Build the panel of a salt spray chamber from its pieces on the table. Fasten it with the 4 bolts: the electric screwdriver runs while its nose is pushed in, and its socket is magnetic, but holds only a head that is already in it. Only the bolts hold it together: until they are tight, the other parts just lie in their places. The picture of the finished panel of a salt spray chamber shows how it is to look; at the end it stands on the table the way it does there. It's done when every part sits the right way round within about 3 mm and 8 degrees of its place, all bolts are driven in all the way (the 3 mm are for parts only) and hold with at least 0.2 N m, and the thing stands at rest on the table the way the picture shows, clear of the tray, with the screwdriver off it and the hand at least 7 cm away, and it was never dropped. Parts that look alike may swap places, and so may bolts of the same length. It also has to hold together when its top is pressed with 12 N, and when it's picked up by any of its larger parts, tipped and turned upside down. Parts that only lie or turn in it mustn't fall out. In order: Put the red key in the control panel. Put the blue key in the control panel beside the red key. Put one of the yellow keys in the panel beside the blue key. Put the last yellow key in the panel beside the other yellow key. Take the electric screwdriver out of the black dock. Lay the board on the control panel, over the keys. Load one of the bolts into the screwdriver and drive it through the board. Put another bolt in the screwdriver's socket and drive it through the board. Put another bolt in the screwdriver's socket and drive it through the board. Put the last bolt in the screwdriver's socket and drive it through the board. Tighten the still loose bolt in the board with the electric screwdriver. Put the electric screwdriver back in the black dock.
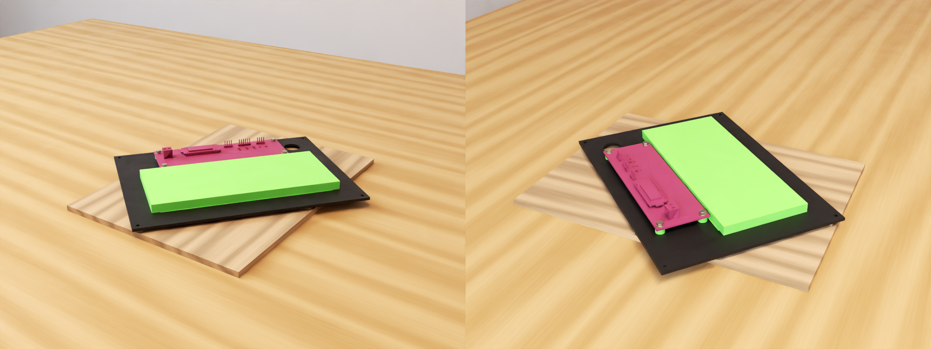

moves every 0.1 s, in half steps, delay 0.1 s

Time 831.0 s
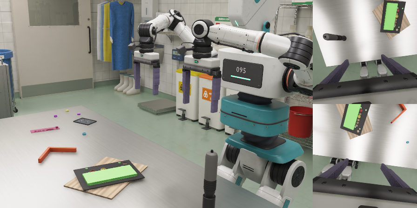C516 R488590621500600500439499579128e519514689 L538583537500600500439500579128e603531502

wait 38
E496500
E477500
E446501
E412501
E387501
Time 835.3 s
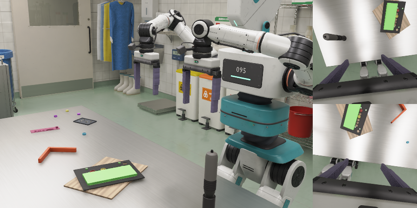C516 R488590621500600500439499579128e519514689 L538583537500600500439500579128e603531502

E376501
E381501
E403501
E437501
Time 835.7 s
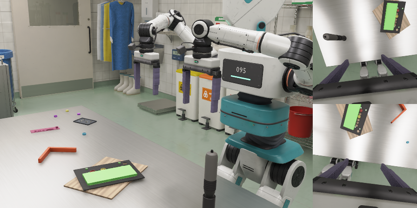C516 R488590621500600500439499579128e519514689 L538583537500600500439500579128e603531502

hold
hold
hold
hold
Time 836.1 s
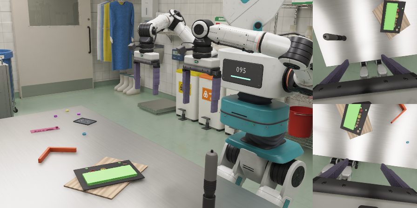C516 R488590621500600500439499579128e519514689 L538583537500600500439500579128e603531502

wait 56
L500500502
L501502506502498500500
L501502512506496499500
L502504518510492498500e502498500
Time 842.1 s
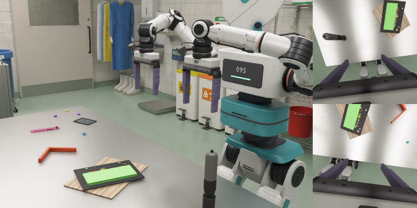C516 R488590621500600500439499579128e519514689 L538584538500600501438499578128e603531502

L506506525512490497500
L505506532514488497500e506496499
L506506538518486496500
L507504541520482496500e506498499
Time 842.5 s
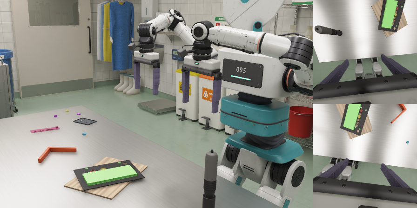C516 R488590621500600500439499579128e519514689 L539585544502599511431493572128e603531501

L506502548523478493500e506494499
L508498554526476490500e506494499
L507498558528472490500e505498497
L506494562530468487500e507498496
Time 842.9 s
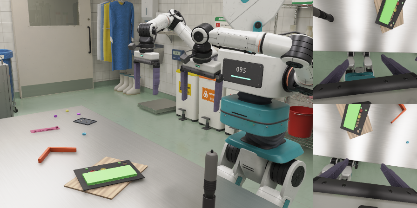C516 R488590621500600500439499579128e519514689 L541585555504595529419486557128e605529501

L504486565533464482500e508498498
L502480567536460480500e508498498
L498474566538456475500e509496496
L492468565539452471500e509496496
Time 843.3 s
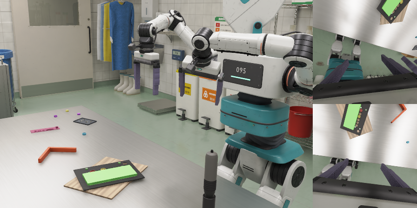C516 R488590621500600500439500579128e519514689 L542582569504584554405488527128e606528501

L485462561540448469500e509498496
L476456557543446464500e511498495
L468450548544444460500e509496496
L457448536545440453500e511496495
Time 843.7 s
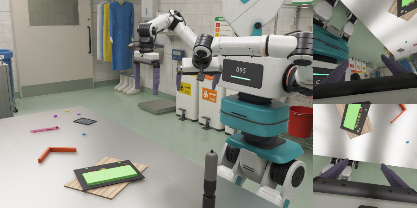C516 R488590621500600500439499579128e519514689 L537573583497563578402512486128e608527500

L448448524548436448500e511498495
L444450514551436442500e513498495
L449456509552438431500e511496495
L458466505555442422500e513494495
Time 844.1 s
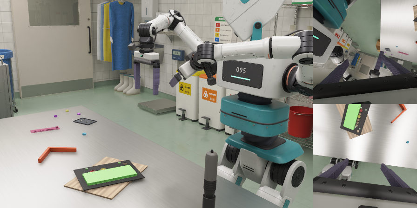C516 R488590621500600501439499579128e519514689 L526562587477537590433561458128e611526500

L464480502559444413500
L466490495561444407500e516496497
L475492489565452404500
L489482488572464406500
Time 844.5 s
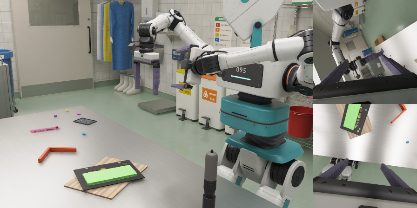C516 R488591621500600501439499579128e519514689 L518558587456519588507598482128e614525499

L502474489578474409500
L508468488583480410500
L507468484585486412500
L504472479585490412500
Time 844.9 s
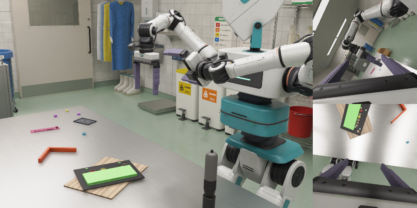C516 R488590621500600500439500579128e519514689 L519552585446501584567561542128e618531494

L503476475587494411500
L502480473589496413500
L502486471590500415500
L501492467590502417500e521524485
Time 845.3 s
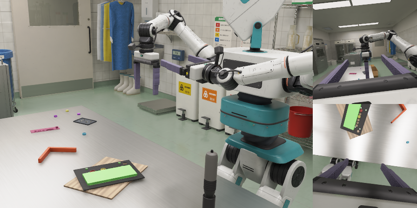C516 R488590621500600500439500579128e519514689 L519548579437485576576470557128e623537490

L489508459588498415500
L456548450562486417500
L428586442512476432500
L423600437473476451500
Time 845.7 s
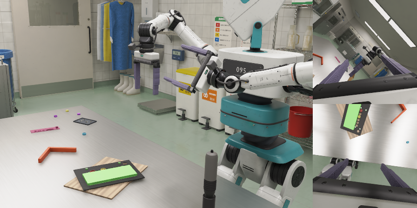C516 R488590621500600500439499579128e519514689 L513554569423492563532410528128e625538489

L436596432458478458500e478466519
L455586426458480460500e480466521
L473576424460482460500e480462523
L488566425464484459500
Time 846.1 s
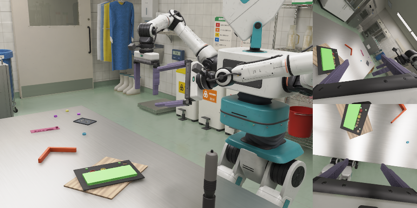C516 R488590621500600501439499579128e519514689 L500575554418535546497417556128e620532493

L498556425467484460500e481460527
L512544432471488459500
L524534440473490461500e484464528
L531524446475492462500
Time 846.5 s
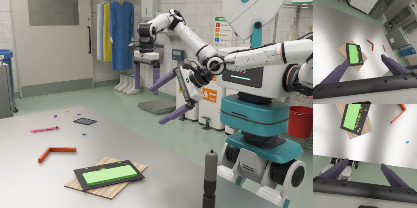C516 R488590621500600501439499579128e519514689 L501586538431567526468439572128e617525498

L536514451480492464500e488470527
L542508458484492465500
L545502463484496467500
L547494471487498468500e489474525
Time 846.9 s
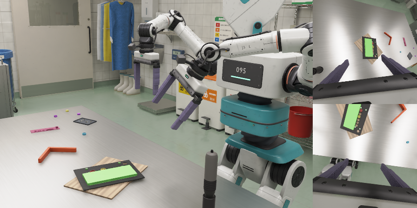C516 R488590621500600500439499579128e519514689 L510589528451586512450461577128e614520503

L548488477489496470500
L548486483492498471500
L546484486494498473500
L543480489494500475500e493480522
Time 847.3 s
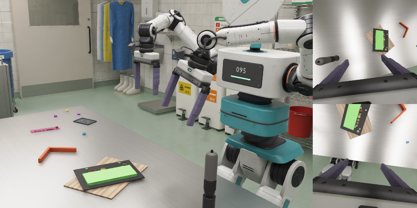C516 R488590621500600500439499579128e519514689 L520586523471596504442479579128e612515507

L541478493495500479500
L538480496496500480500
L534482497498500482500
L530484497499500484500
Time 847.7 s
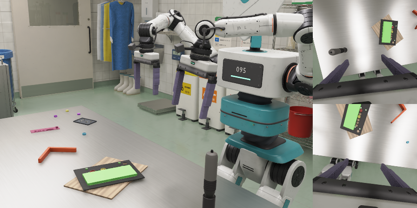C516 R488590621500600501439499579128e519514689 L529581522487599501439492579128e612512511

L529486500499500486500e497490513
L524488499499500488500
L518490498500500490500
L514494499501500494500
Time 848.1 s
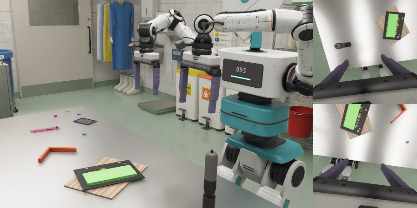C516 R488590621500600500439499579128e519514689 L535578522497600500439498579128e611511513

L508496498499500496500
L504496499
hold
hold
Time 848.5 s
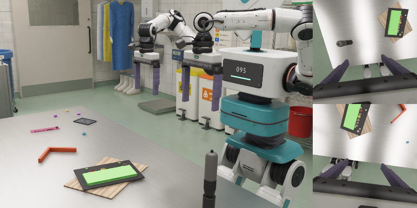C516 R488590621500600500439499579128e519514689 L536577521500600500439500579128e611510513

hold
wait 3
R504502499497506497500
R507504496492512493500
R511506494490518490500
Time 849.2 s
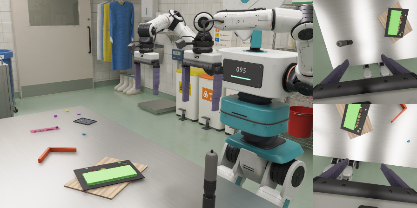C516 R489591621502600498443503582128e519515690 L536577521500600500439500579128e611510513

R517506492486526485500e504510518
R520506487484534481500
R525506482480540476500e502520528
R526504478477546470500 L500500500
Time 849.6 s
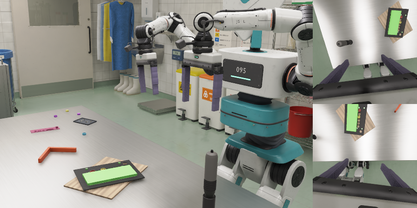C516 R494592618514598483467521592128e520518695 L536577521500600500439500579128e611510513

R527500472476552464500e504532536
R527494465474556457500e504534536
R524486460472560449500e502542538
R519478457473564441500
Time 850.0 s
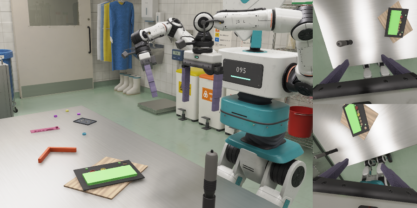C516 R500591611531584455518542589128e520526703 L536577521500600500439500579128e611510513

R512470452472568430500e502556538
R503462448473568422500
R493456448474566411500
R483452452476562401500
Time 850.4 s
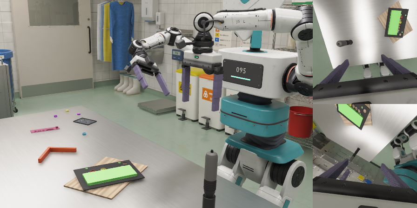C516 R501583599539548422580525555128e520540711 L536577521500600500439500579128e611511513

R470452455476556393500e495578522
R458456458478550382500e491588516
R446466461480544371500e489590506
R440480462480534363500
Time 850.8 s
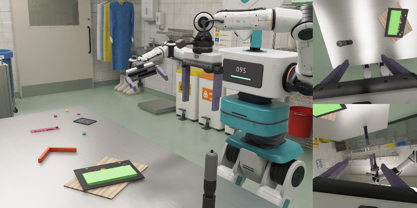C516 R492573590526503403584449521128e518558715 L536577521500600500439500579128e611510513

R440498458481524359500e485588487
R443522453484516354500e483584477
R451544443485508350500e481580467
R460568431491500348500e478576458
